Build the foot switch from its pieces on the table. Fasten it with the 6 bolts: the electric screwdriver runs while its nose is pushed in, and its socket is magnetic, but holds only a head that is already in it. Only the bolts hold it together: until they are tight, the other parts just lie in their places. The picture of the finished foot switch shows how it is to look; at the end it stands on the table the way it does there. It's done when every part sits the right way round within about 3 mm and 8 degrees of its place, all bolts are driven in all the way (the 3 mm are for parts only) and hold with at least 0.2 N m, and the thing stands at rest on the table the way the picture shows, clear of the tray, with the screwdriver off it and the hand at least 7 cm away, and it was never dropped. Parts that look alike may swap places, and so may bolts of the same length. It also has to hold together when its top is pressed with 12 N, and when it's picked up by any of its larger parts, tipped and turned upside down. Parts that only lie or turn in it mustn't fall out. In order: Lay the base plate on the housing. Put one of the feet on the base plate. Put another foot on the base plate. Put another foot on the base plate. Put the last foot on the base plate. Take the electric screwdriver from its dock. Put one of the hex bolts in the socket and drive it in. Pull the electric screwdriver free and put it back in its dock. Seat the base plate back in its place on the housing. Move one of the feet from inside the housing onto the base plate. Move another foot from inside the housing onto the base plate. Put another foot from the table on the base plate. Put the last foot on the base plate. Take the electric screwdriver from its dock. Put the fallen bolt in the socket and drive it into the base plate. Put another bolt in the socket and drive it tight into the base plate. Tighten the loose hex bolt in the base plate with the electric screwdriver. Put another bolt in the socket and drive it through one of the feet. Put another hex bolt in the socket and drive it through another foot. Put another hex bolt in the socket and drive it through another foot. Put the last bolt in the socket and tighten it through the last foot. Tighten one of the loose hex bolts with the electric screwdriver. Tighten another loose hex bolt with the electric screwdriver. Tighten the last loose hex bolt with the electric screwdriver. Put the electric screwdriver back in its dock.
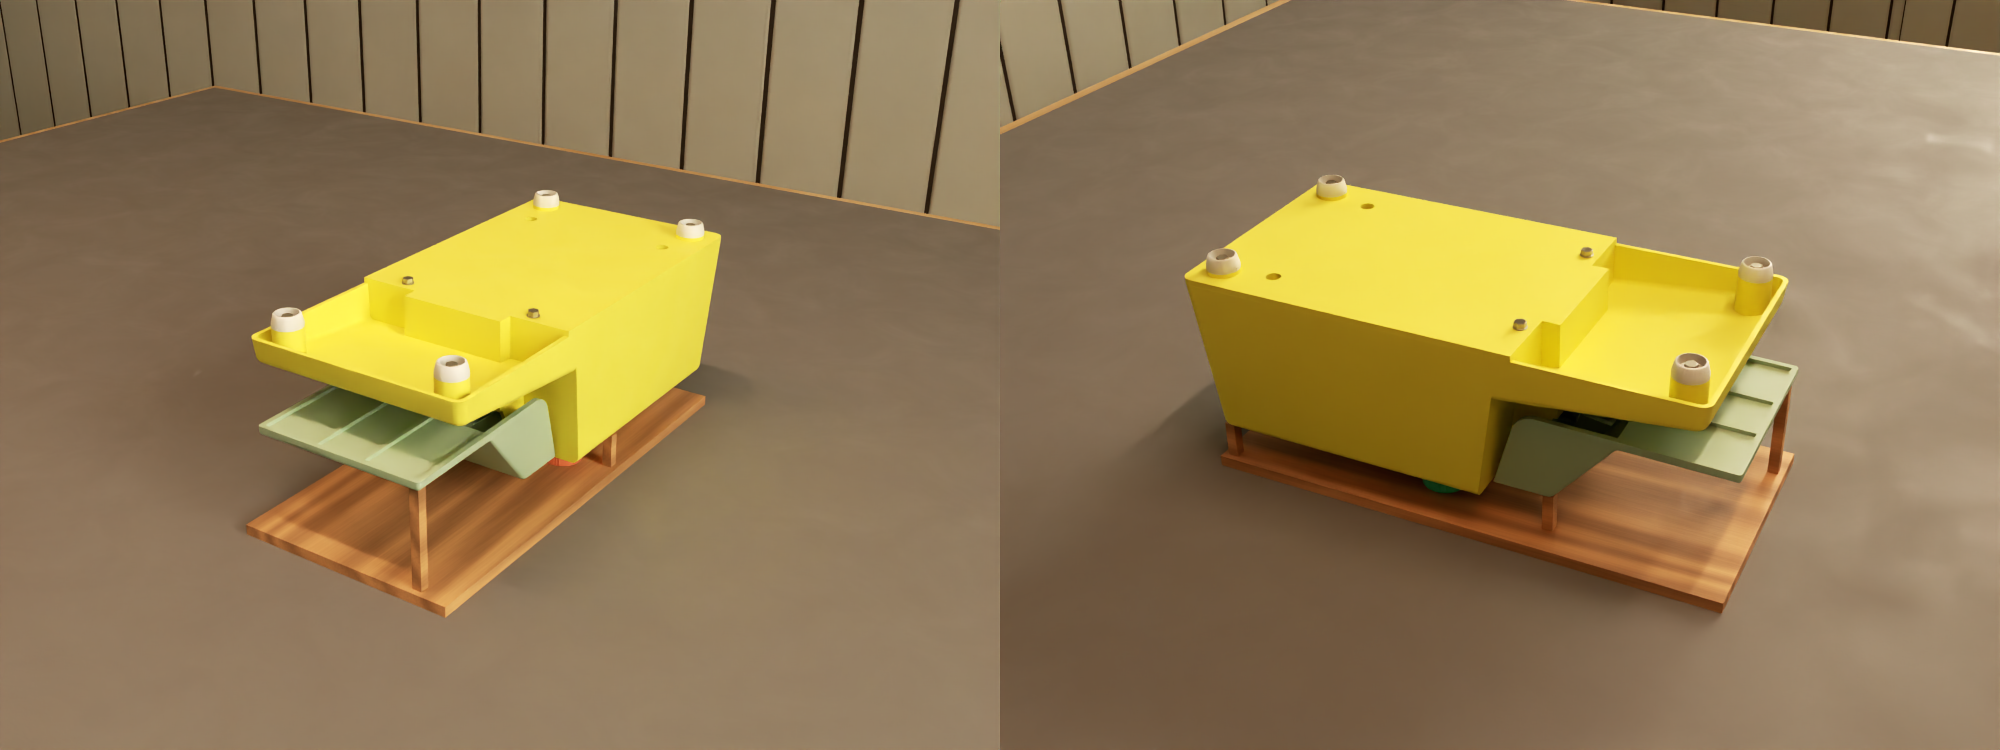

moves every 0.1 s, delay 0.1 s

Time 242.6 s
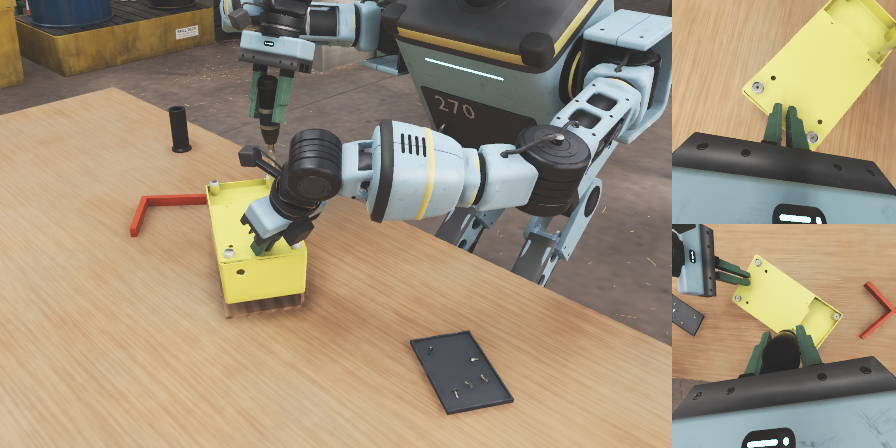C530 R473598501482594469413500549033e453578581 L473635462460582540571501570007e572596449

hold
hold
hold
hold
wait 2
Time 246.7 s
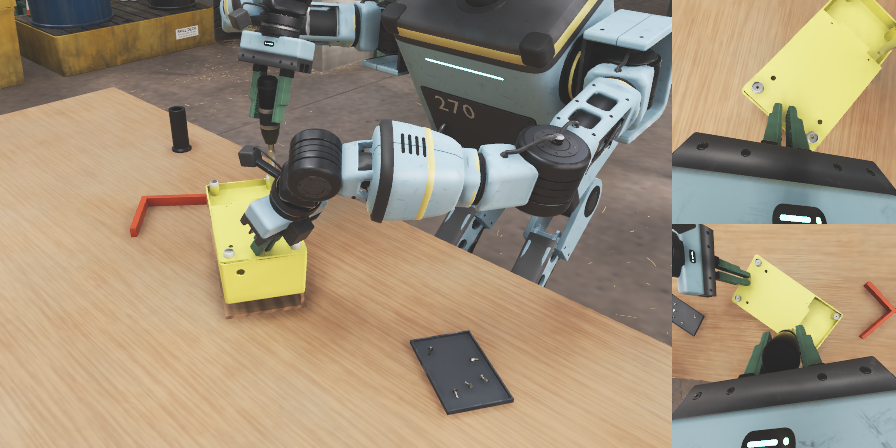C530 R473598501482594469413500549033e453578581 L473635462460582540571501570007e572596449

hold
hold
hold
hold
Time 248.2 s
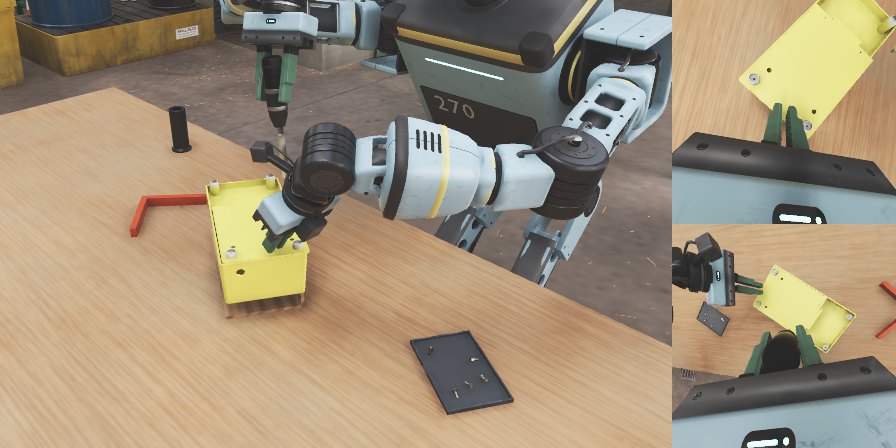C530 R478587496491591459415514551033e454574581 L479632460461583539571500571007e576595445

R531477477487502488500 L545494488
R533491474487502487500 L549500487
R532506474487502486500 L550504487
R531520475487502486500 L550507488501501499500
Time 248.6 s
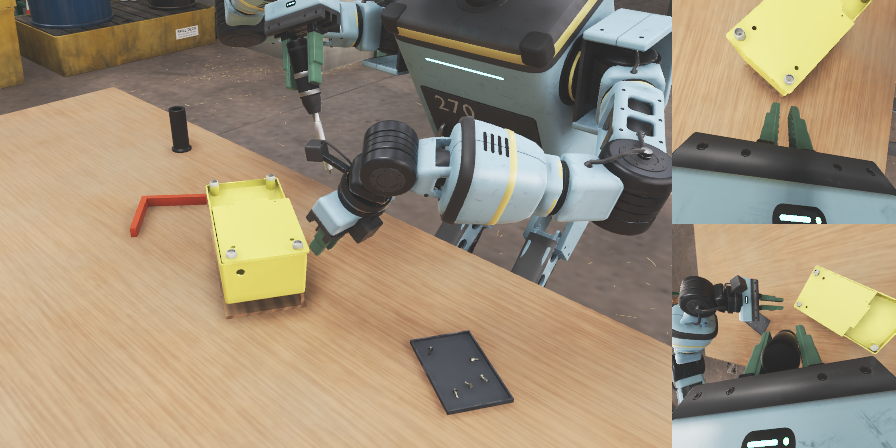C530 R492580486505581442422539548033e456575575 L499630455460583539571500571013e594596436

R528530477488502486500 L550508489
R526536479489501486500 L549508491500500499505
R523538482489500487500 L547508494
R519536485491500489500 L542507498501501500497
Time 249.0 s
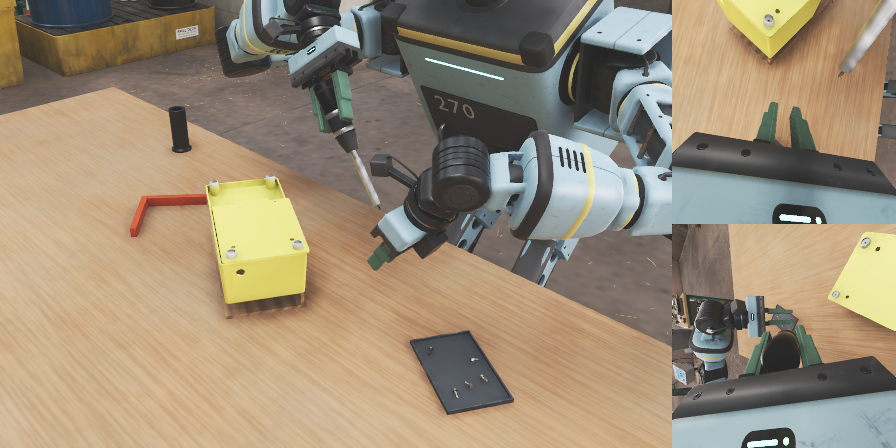C530 R503593476519567428433562541033e456590573 L520633450461583539571500571018e616598432

R515530488493500492500 L533505501501501500500
R511522490496500494500 L522502503
R507513494498500497500 L510500504
R504507497 L503500503
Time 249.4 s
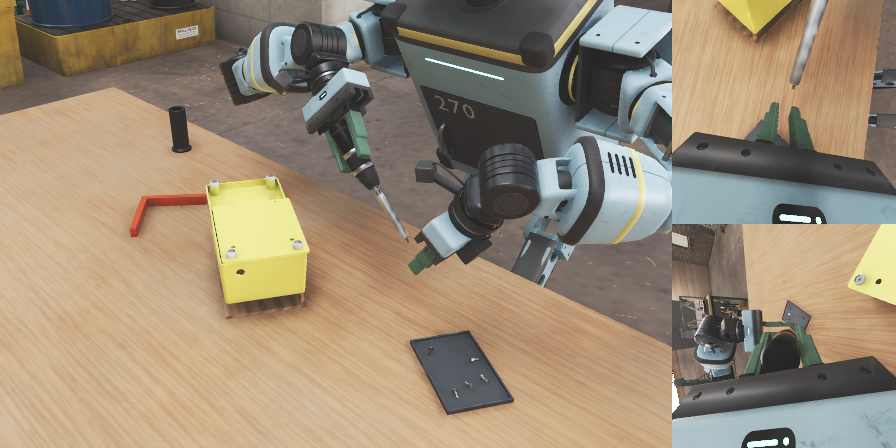C530 R509605471526558423441573535033e458604573 L533635451461583540571500570015e630599433

hold
hold
R500500500
hold
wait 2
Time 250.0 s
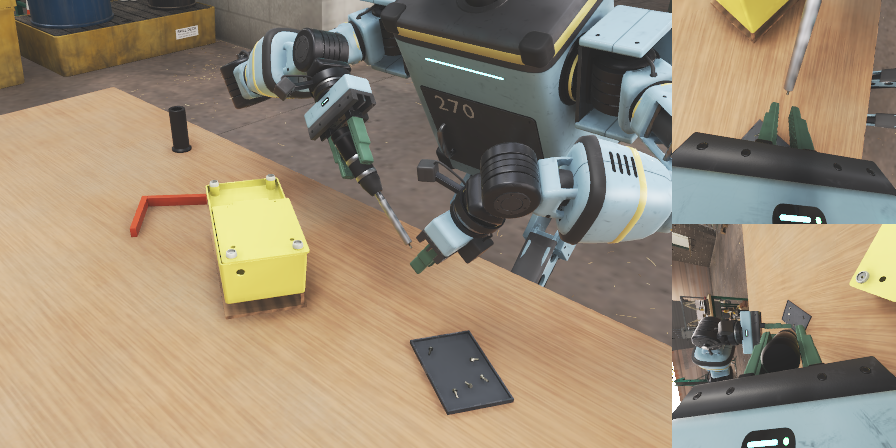C530 R510606470526558423441573535033e458605572 L533635451461583540571499570015e631599433

hold
hold
hold
hold
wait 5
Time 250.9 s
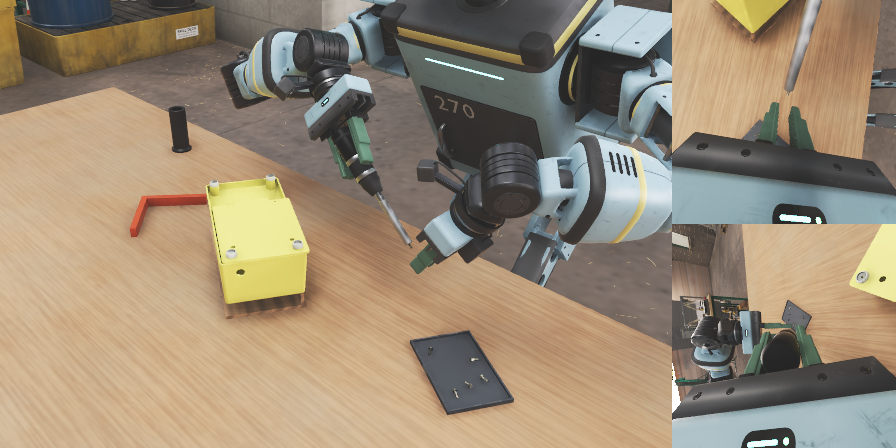C530 R510606470526558423441573535033e458606572 L533635451461583540571499570015e631599433

hold
hold
hold
hold
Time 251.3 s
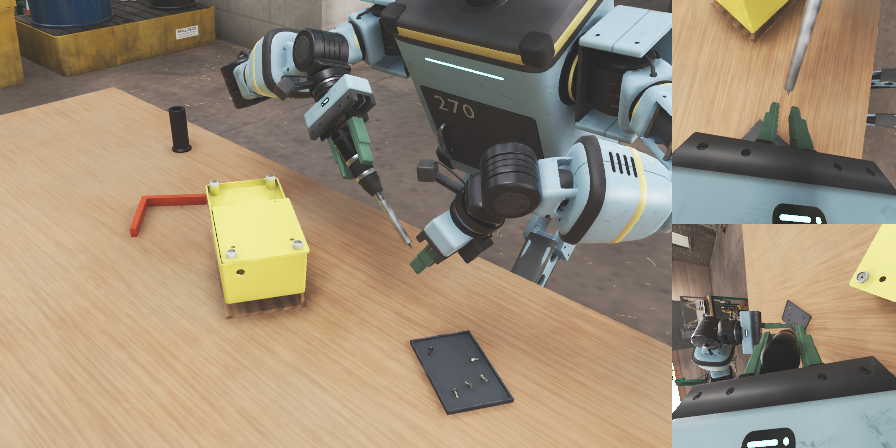C530 R510606470526558423441573535033e458606572 L533635451461583540571499570015e631599433

hold
hold
hold
hold
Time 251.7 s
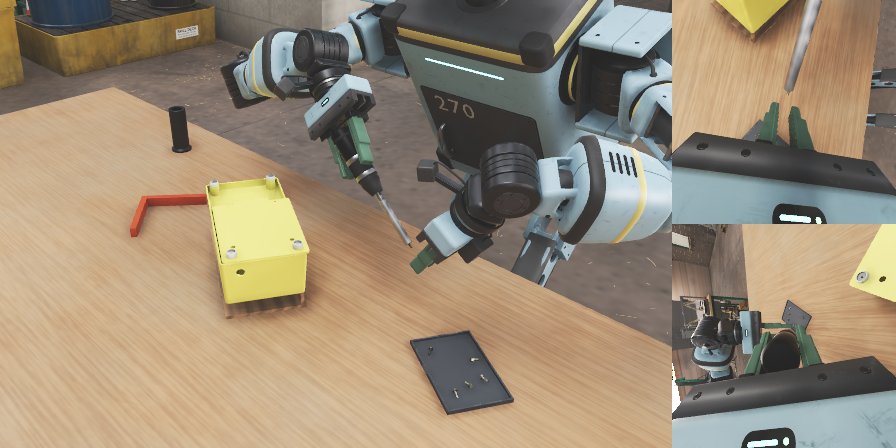C530 R510606470526558423441573535033e458606572 L533635451461583540571499570015e631599433

hold
hold
hold
hold
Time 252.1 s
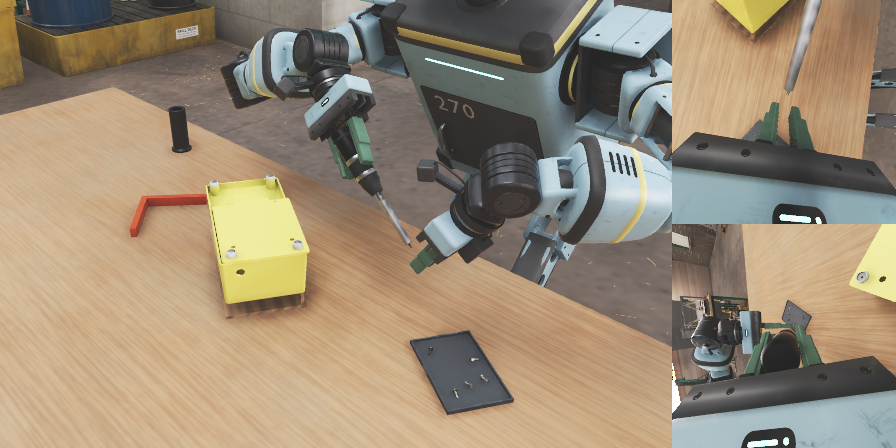C530 R510606470526558423441573535033e458606572 L533635451461583540571499570015e631599433

hold
hold
hold
hold
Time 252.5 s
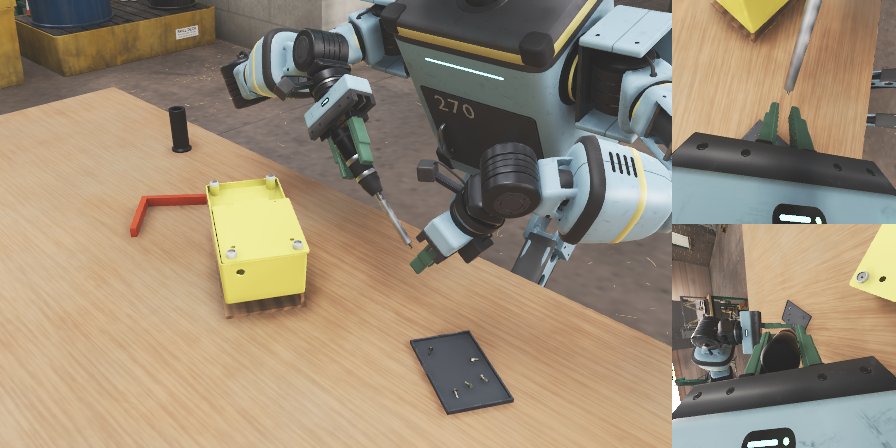C530 R510606470526558423441573535033e458606572 L533635451461583540571499570015e631599433

hold
hold
hold
hold
hold
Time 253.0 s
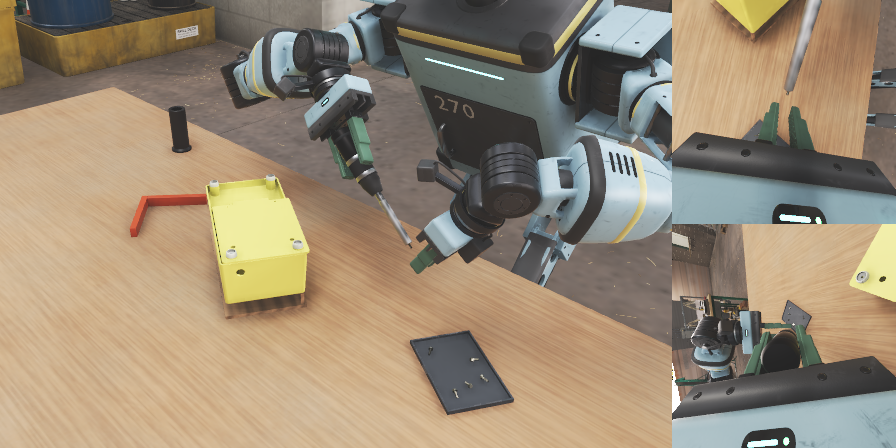C530 R510606470526558423441573535033e458606572 L533635451461583540571499570015e631599433

hold
hold
hold
hold
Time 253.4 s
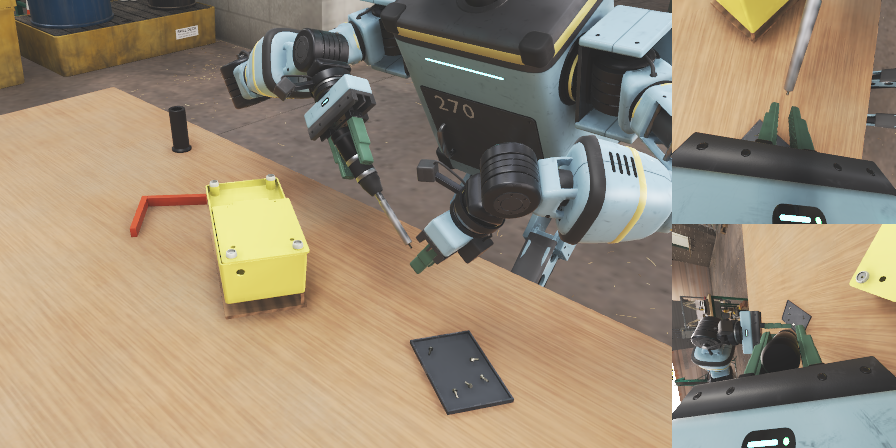C530 R510606470526558423441573535033e458606572 L533635451461583540571499570015e631599433

hold
hold
hold
hold
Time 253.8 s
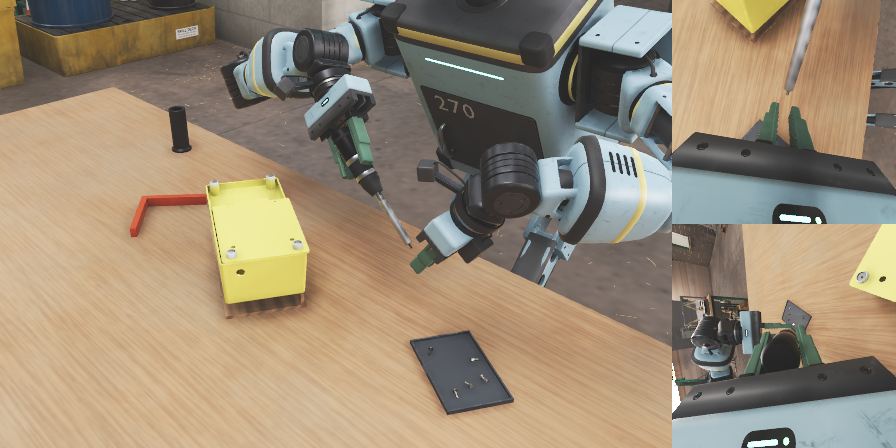C530 R510606470526558423441573535033e458606572 L533635451461583540571499570015e631599433

hold
hold
hold
hold
hold
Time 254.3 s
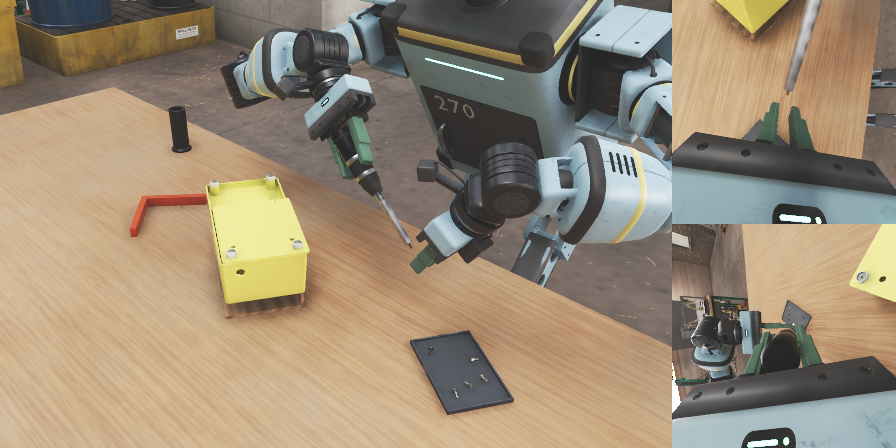C530 R510606470526558423441573535033e458606572 L533635451461583540571499570015e631599433

hold
hold
hold
hold
hold
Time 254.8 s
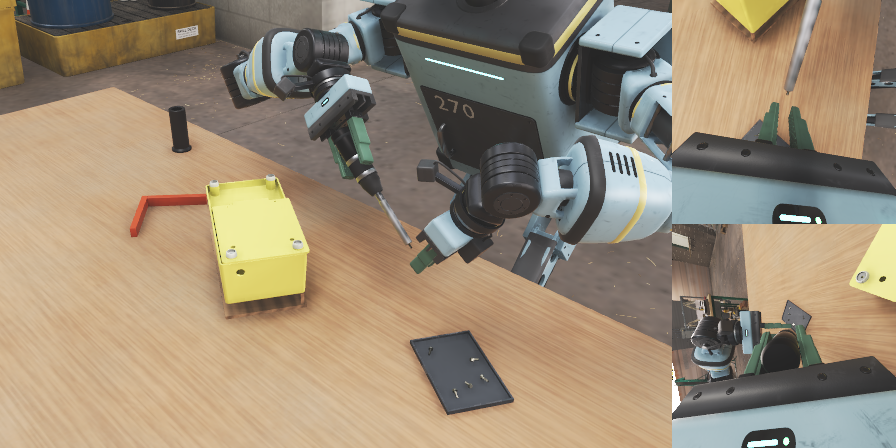C530 R510606470526558423441573535033e458606572 L533635451461583540571499570015e631599433

hold
hold
hold
hold
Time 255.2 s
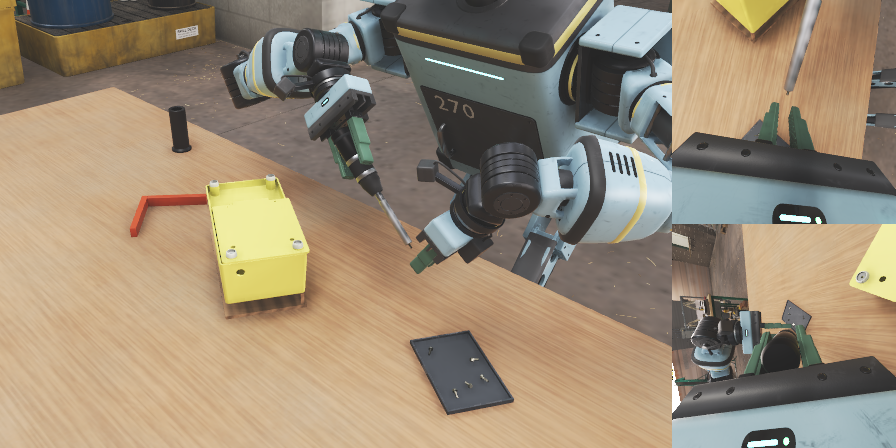C530 R510606470526558423441573535033e458606572 L533635451461583540571499570015e631599433

hold
hold
hold
hold
hold
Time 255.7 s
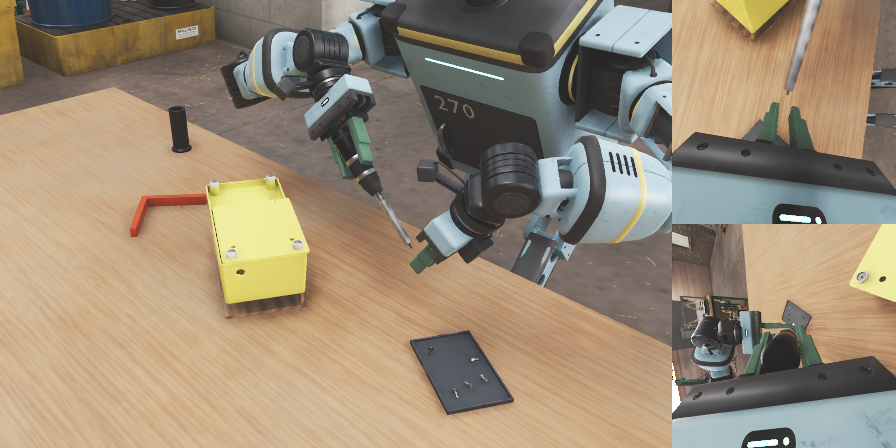C530 R510606470526558423441573535033e458606572 L533635451461583540571499570015e631599433

R498497501
R494494503501501502500
R487490506504501505500
R481485508506501507500
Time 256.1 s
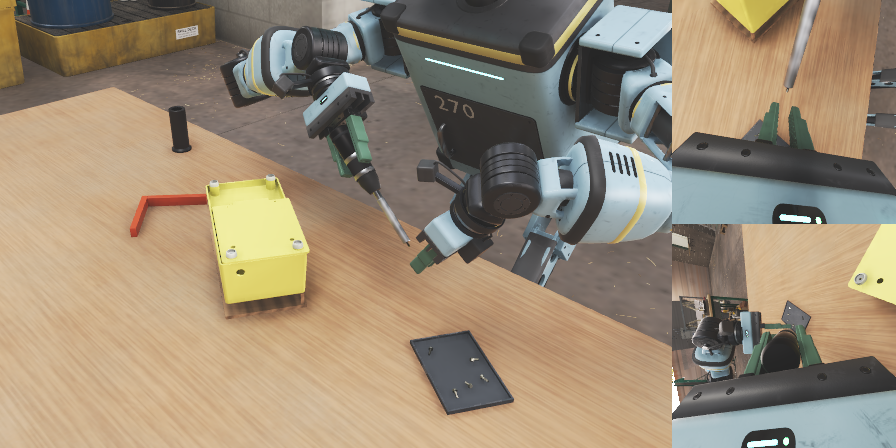C530 R509605471525559423440572536033e458604573 L533635451461583540571499570015e631599433

R473481511508501509500 L496499501
R466478514510501511500 L491498502
R461478516511501513500 L481496503e481496497
R458479517512501513500e496466507 L471494505500500500497
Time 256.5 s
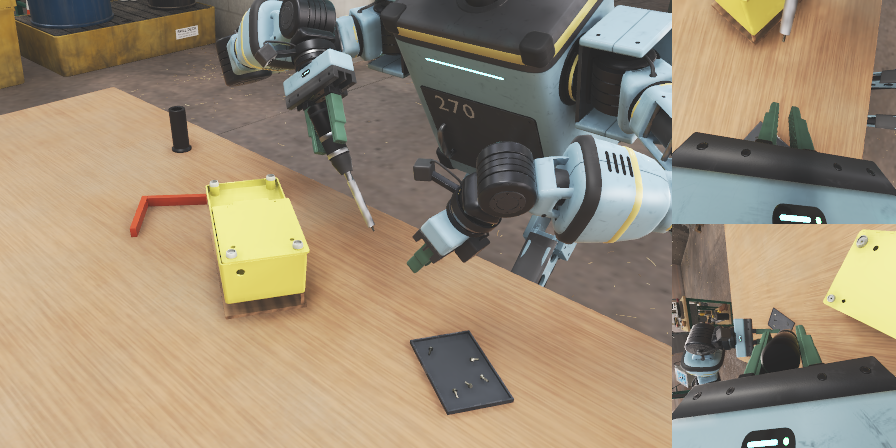C530 R498598475515570431432558544033e456593574 L531635452461583540571499570015e629599433

R456482518513501513500 L460491507500500500509
R455483518512501512500 L453489509499500500497
R454490519513500512500 L450490510499500500497
R453495520513500512500 L449490509
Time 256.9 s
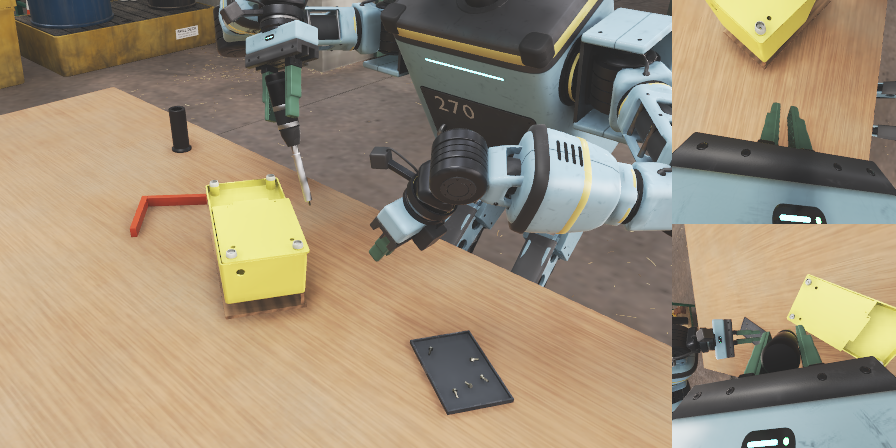C530 R479590483500584445424535554033e455580577 L515631455462583540572499570009e613597432

R457502519513500512500 L449492509500499500497
R461509517512500511500 L449495509
R469514514510500509500 L450500508
R478516511508500506500 L453506508
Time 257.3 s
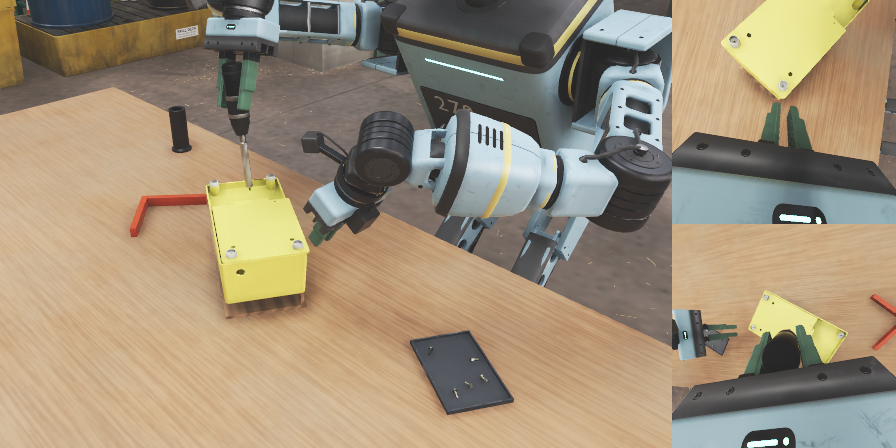C530 R460590491485591462419511558033e454575580 L493628459462583540571499570012e590595438

R486513506505500504500 L461510507
R493509503 L471512505
R498504501501500501500 L482511502
L491509501
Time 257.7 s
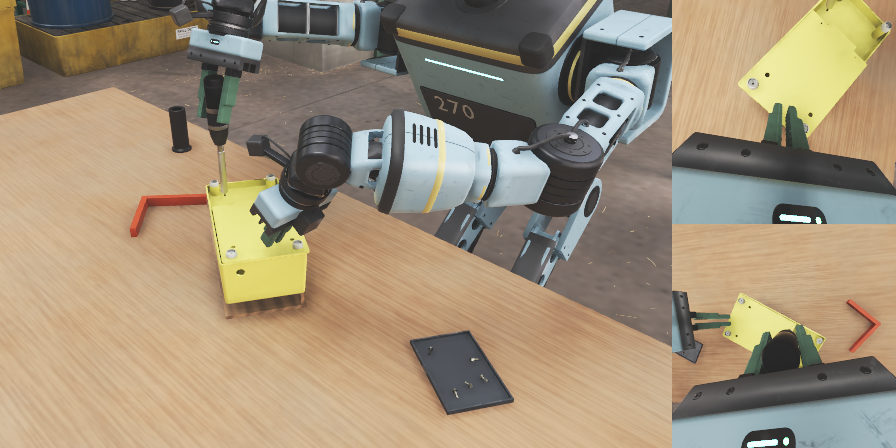C530 R453596495479593470419501559033e454576581 L476632462462583540571499570007e573595447

L497505500
hold
R501499500
hold
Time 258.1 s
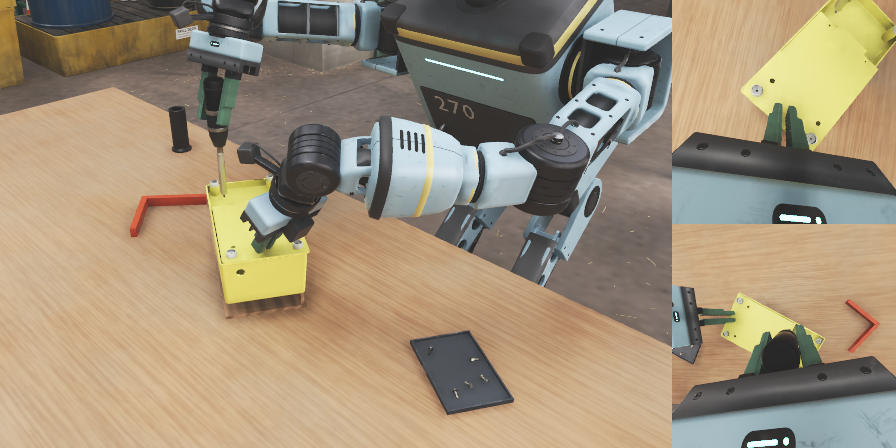C530 R453597495479593471419500559033e454576581 L473634462461583540571499570007e571596449

hold
hold
hold
hold
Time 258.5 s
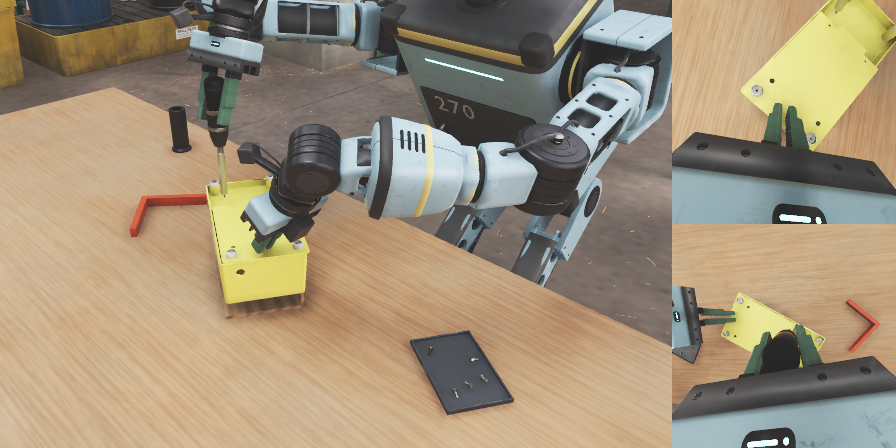C530 R453597495479593470419500559033e454576581 L473634462461583540571499571007e571596449

hold
hold
hold
hold
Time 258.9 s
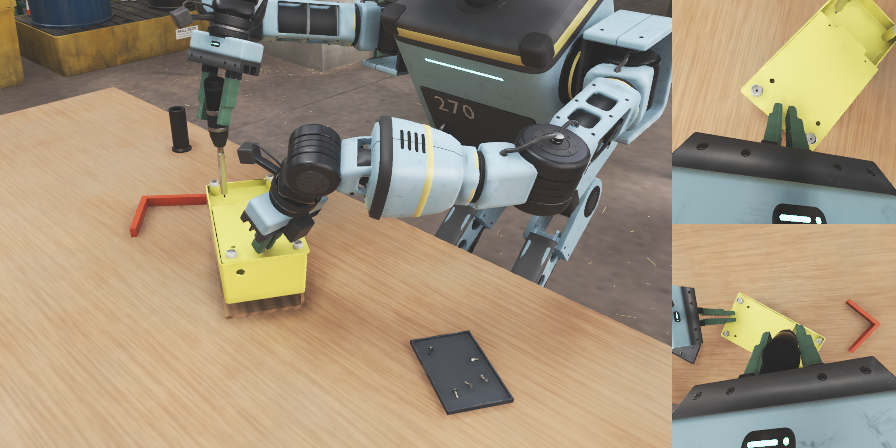C530 R453597495479593470419500559033e454576581 L473634462461583540571499571007e571596449

hold
hold
hold
hold
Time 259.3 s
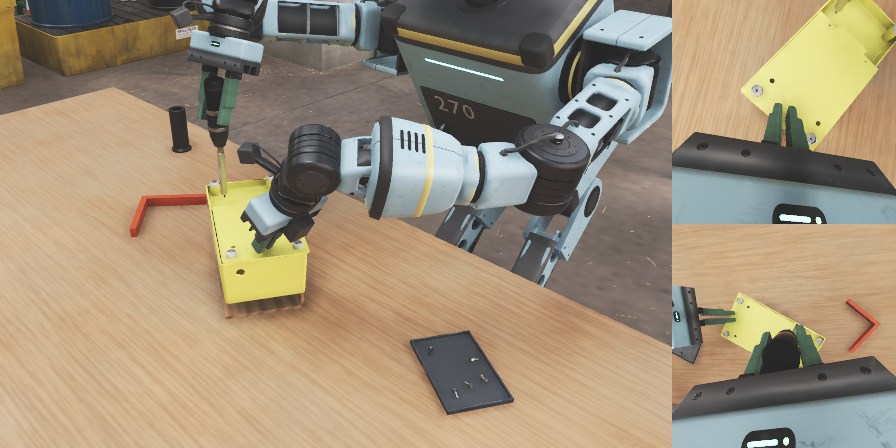C530 R453597495479593470419500559033e454576581 L473634462461583540571499571007e571596449

hold
hold
hold
hold
hold
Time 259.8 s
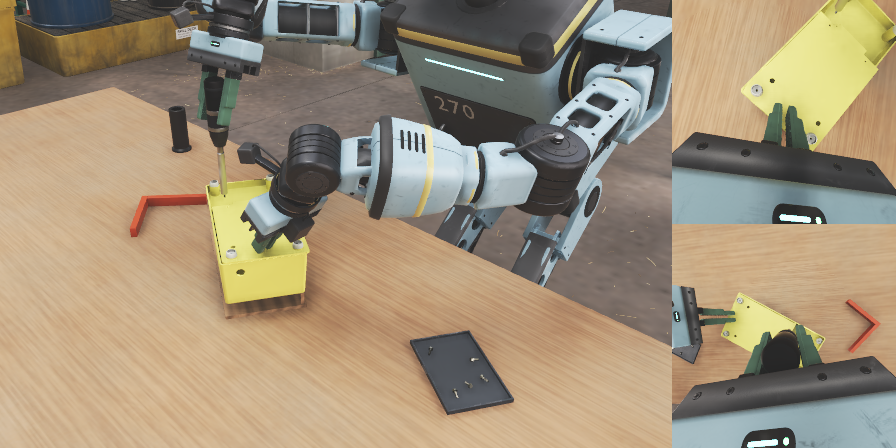C530 R453597495479593470419500559033e454576581 L473634462461583540571499571007e571596449

hold
hold
hold
hold
hold
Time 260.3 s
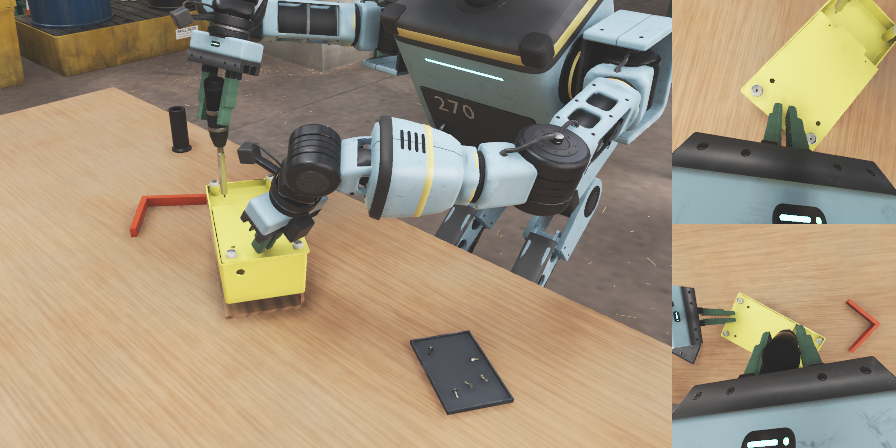C530 R453597495479593470419500559033e454576581 L473634462461583540571499571007e571596449

hold
hold
hold
hold
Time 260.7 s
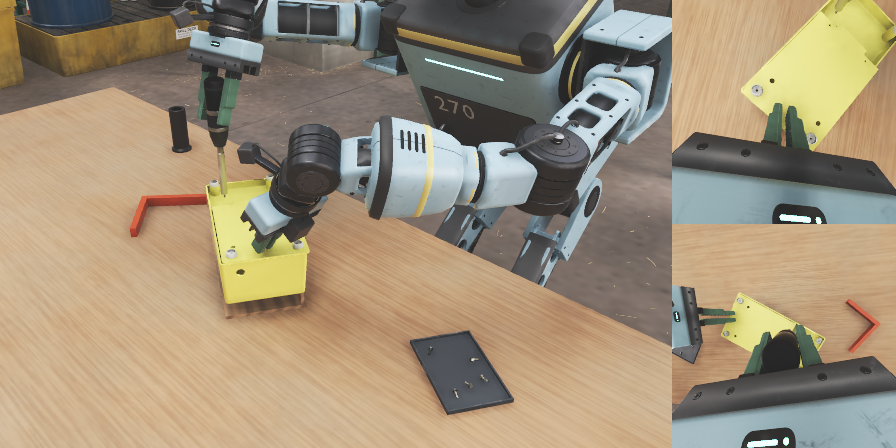C530 R453597495479593470419500559033e454576581 L473634462461583540571499571007e571596449

hold
hold
hold
hold
hold
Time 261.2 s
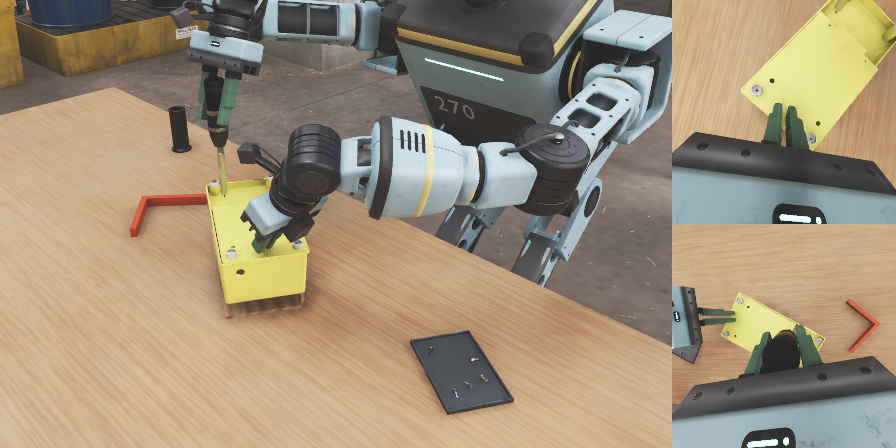C530 R453597495479593470419500559033e454576581 L473634462461583540571499571007e571596449

hold
hold
hold
R501501500
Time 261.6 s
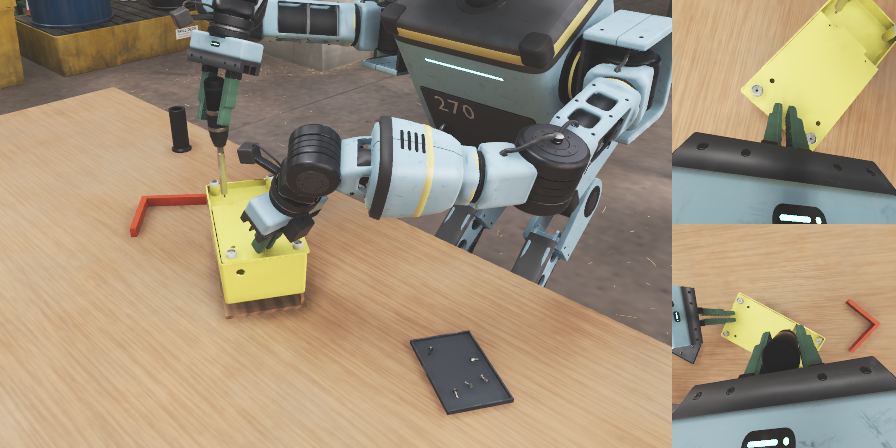C530 R453597495479593470419500559033e454576581 L473634462461583540571499571007e571596449

R501504501
R502506502
R502507501
R502507501 L500500500
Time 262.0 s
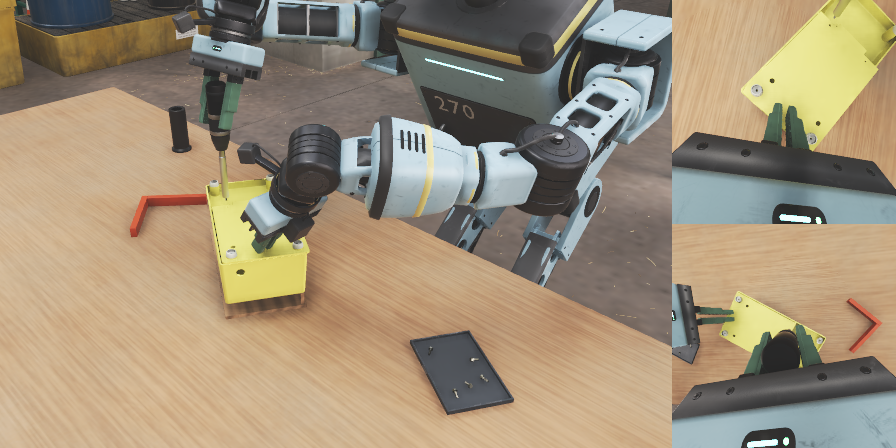C530 R454599495479593470419500559033e453577581 L473634462461583540571499571007e571596449

R501505501
R500503500
R500503500
hold
